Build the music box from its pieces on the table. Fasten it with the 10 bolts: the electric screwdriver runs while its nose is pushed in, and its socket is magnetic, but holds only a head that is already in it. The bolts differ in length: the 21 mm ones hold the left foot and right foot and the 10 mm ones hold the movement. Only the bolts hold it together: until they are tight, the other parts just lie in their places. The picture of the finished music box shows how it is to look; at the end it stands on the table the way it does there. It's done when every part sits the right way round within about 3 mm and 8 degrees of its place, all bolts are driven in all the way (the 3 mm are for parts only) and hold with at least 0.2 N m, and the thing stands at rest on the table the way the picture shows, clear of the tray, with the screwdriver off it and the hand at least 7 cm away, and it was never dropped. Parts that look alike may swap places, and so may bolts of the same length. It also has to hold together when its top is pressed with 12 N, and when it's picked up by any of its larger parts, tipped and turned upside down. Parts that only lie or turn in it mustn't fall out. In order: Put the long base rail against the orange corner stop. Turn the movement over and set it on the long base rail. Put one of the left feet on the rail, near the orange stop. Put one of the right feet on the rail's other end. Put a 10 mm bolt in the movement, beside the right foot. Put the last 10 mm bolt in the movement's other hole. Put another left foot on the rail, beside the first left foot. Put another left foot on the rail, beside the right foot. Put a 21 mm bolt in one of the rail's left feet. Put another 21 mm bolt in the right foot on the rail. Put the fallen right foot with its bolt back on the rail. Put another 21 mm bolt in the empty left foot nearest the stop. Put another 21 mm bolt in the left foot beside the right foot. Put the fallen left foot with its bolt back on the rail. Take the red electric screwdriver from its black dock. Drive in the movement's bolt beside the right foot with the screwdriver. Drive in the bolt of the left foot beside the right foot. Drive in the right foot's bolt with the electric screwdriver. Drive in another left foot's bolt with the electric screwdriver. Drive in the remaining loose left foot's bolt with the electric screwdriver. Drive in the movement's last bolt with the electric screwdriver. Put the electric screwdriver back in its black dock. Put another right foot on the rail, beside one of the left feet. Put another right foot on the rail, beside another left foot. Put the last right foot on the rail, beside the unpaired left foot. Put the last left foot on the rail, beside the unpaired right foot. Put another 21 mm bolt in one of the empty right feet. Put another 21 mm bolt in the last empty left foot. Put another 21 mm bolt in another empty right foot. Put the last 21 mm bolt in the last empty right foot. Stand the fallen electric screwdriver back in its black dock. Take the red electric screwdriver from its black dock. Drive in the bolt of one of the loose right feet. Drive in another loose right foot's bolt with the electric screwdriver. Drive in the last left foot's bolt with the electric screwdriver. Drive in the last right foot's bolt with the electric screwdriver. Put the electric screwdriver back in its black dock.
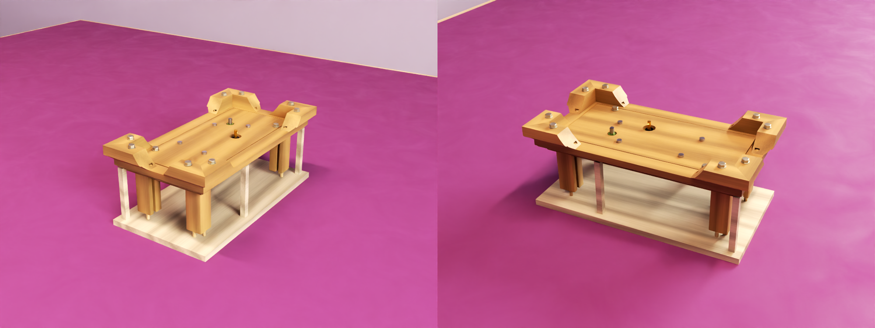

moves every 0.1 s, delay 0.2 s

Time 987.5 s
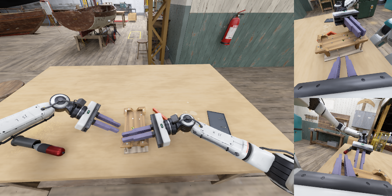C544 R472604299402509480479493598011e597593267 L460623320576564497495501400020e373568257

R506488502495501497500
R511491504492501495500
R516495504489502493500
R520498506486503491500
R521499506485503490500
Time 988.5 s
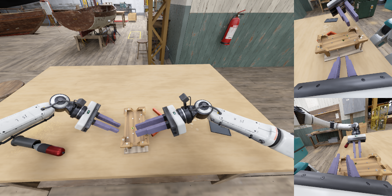C544 R488599304406528481492537593027e610576270 L460623320576564497495501400020e373568257

R521501507485505490500
R522501507486506490500
R522502506486507490500
R522502506486507490500
R522502507486507490500
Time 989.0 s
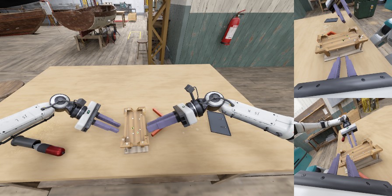C544 R500600307410540482512561578027e615566269 L460623320576564497495501400020e373568257

R522502508487507490500
R522503507487508490500e506484498
R521503506487509490500
R521502507487509491500
R521503507487509491500
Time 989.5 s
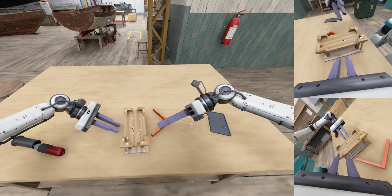C544 R512601311416552484535574557027e619559268 L460623320576564497495501400020e373568257

R522503507488509490500
R522504507488510490500
R522504507488510490500
R521504506488511490500
R521503506489511491500
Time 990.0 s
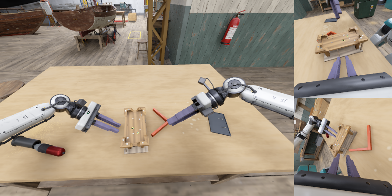C543 R531596316424563484557577531027e628547268 L466617320576564497495501400020e380561257

R522503506489511491500
R522504507489512490500
R521505507490512490500
R522504507490512491500
R523505507490513491500
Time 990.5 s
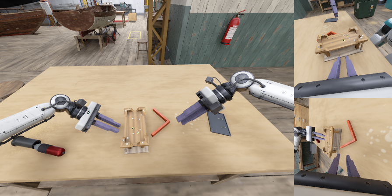C543 R542598320433573487573568501027e629543267 L466617320576564497495501400020e380561257

R522505507491513491500
R521505507491513491500
R522504506491513491500
R522505507492514491500
R522505507492514491500
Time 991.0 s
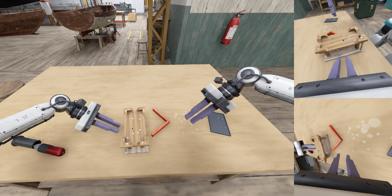C543 R555600323443581488580552470027e630541266 L466617320576564497495501400020e380561257

R522506507492514491500
R522507506493515491500
R521506506493515491500e500493500
R523506507494515492500 Le500502500
R523507508494515492500e500496501
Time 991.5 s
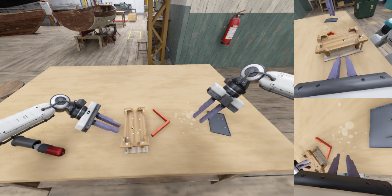C543 R567603327454588491574533442027e630538266 L466616320576564497495501400020e380561257

R523507507494515491500
R522504508495515491500
R523507506495516492500
R523507507496516492500
R522507507496516492500
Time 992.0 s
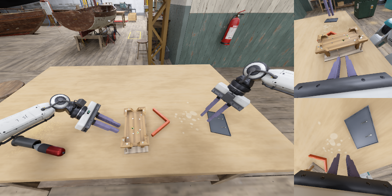C543 R579607331466594493557515419027e630537267 L466616320576564497495501400020e380561257

R522507507496516492500
R522507507497517492500
R523507507498517492500
R523507506498516492500
R523508506498516492500
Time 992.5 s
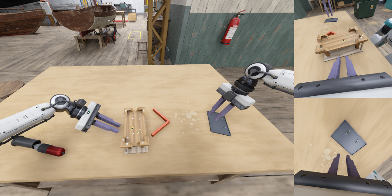C543 R591610335478598496530503405027e630536267 L466616320576564497495501400020e380561257

R522508507498517492500
R522508507499517493500
R523508507500517493500
R523508507500517493500
R521507507500516493500
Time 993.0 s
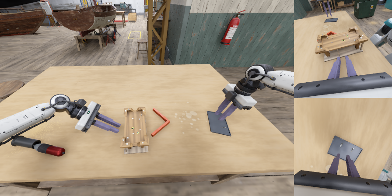C543 R604615339491600498498498400027e629536268 L466616320576564497495501400020e380561257

R518507506501514494500
R513505504501510495500
R509503503500506497500
hold
hold
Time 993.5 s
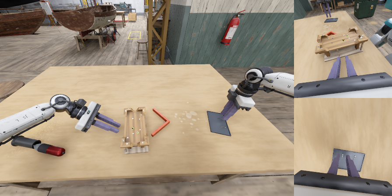C543 R612618342500600500476500403027e628537270 L466616320576564497495501400020e380561257

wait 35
R500500500500500500485
hold
hold
hold
hold
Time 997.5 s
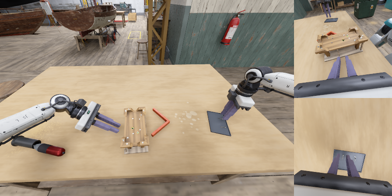C543 R612618342500600500476500403016e628537270 L466616320576564497495501400020e380561257

hold
R500501500
R500502500500501500500
R500503499
R500505499500501500500
R501507499500501500500e500498501
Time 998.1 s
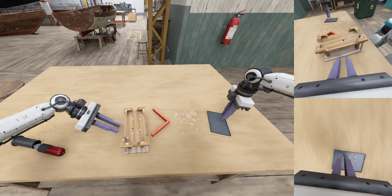C543 R612618342500600500475500403012e628537270 L466616320576564497495501400020e380561257

R501508500500501500500
R500507501
R499507500
R500506500
R500505500
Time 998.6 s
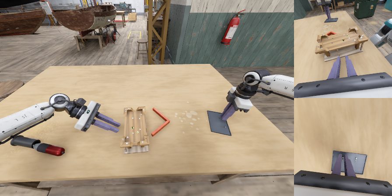C544 R606629340500600500473500404012e621544269 L460623320576564497495501400020e372568257

R500504500
R500503500
hold
hold
R500502500500501500489
hold
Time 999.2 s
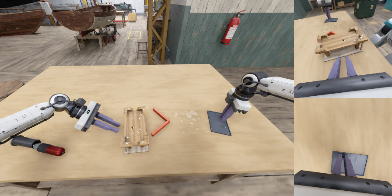C544 R606630340500600500473500404011e620544269 L460623320576564497495501400020e373568257

hold
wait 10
R500501499
R500499500
R499499501
R497499501
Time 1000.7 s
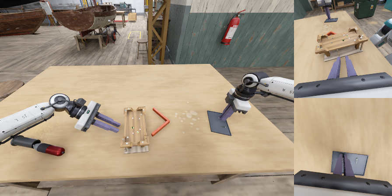C544 R606630340500600500472500404006e620544269 L460623320576564497495501400020e373568257

R495499501
R495499501
R497500501
hold
R500501500
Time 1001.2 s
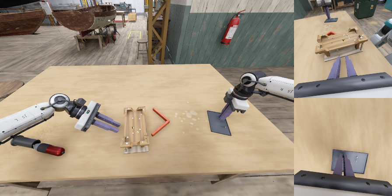C544 R604630341501600500472500404006e620544270 L460623320576564497495501400020e372568257

R500501500500500500514
R500501500500500500506
hold
hold
hold
R502499499
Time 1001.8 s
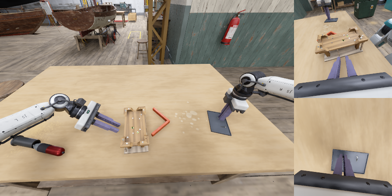C544 R604630341500600500472500404020e620544270 L460623320576564497495501400020e372568257

R503499499
R504499499
R504500499
R503501499
R501502500
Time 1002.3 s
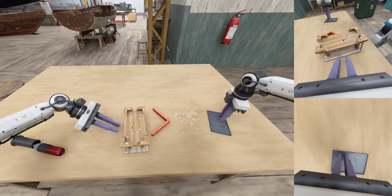C544 R605630340500600500472500404012e620544269 L460623320576564497495501400020e372568257

R500502500
hold
R500502500500500500488
hold
hold
hold
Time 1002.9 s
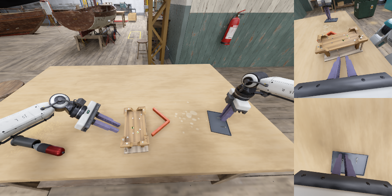C544 R606630340500600500472500404012e620545269 L460623320576564497495501400020e373568257

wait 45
R500501500
R500500500
R500497500
R500490500500499500500
R499484500
R495480500500496501500
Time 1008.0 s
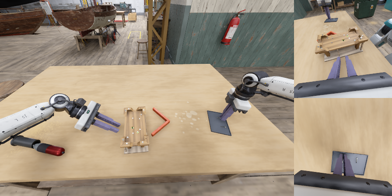C544 R606628340500600500472500404006e621544269 L460623320576564497495501400020e372568257

R490479500501492503500
R485482501501488505500
R481487500501486507500
R478489501502484508500
R478491501503483508500
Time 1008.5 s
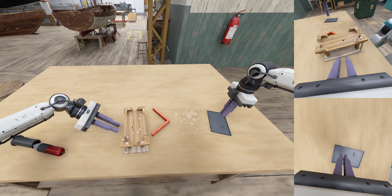C544 R599619340493600501489500401006e622542268 L460623320576564497495501400020e373568257

R478492501504483507500
R478492501504484507500
R477492500504484507500
R477492500505483507500
R478493500505483507500
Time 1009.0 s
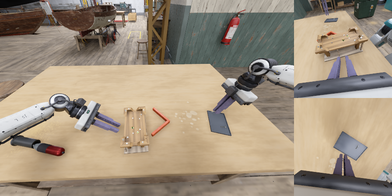C544 R587614341479598503520508402006e622542267 L460623320576564497495501400020e372568257

R478493500505484508500
R477493501506484507500
R478493501507484507500
R478493501507485507500
R479493501508485507500e500499500
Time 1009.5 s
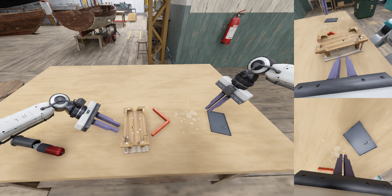C544 R575610341465594505548522415006e622543266 L460623320576564497495501400020e372568257

R478493501508485507500
R478494501508485507500
R478494501509485506500
R478493501510485506500
R478494500510486507500
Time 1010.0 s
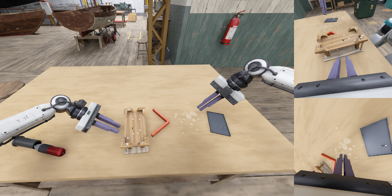C543 R570601343452588507566541437006e629538268 L466617320576564497495501400020e380562257

R477495500510486507500
R478495500510486506500
R479494501511487506500
R479495500511487507500
R478495501512487507500
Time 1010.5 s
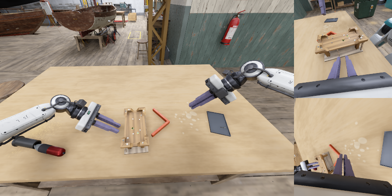C543 R558598342440580509573559466006e629541269 L466617320576564497495501400020e380562257

R478495501512487506500
R478495501513488506500
R479495500513488506500
R479496500513489506500
R478496500513489506500
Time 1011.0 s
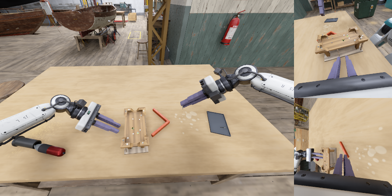C543 R546595343429569510570572499006e628545269 L466617320576564497495501400020e380562257

R478496500514489506500
R479497501514489505500
R479497501514490505500
R479497501515491506500e497507503
R480497500515491506500
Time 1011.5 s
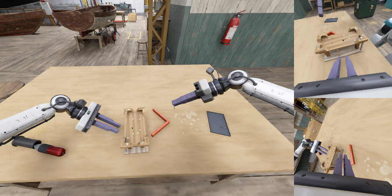C543 R534593343420559511559574532006e625550271 L466617320576564497495501400020e380562257

R480497500515491506500
R479498500515491506500
R479498501516492505500
R479497501516493505500
R479498500516493506500
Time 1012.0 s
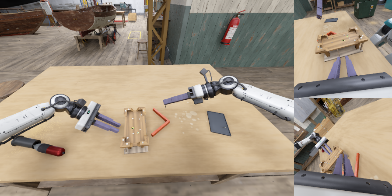C544 R516598342412546513543566562006e616562271 L460623320576564497495501400020e373568257

R479499500517493506500
R479499501517494505500
R479499500517495505500
R479499500517495505500
R479499500517495505500
